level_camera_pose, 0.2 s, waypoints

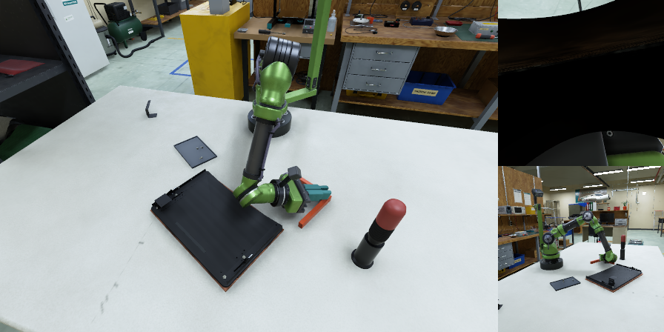R 191 506 423, 94 27 22, -22 0 97, 6. Camera 542, -2 69 73, 100 2 0
R548626356594527522478500597006

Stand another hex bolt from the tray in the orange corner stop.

hold
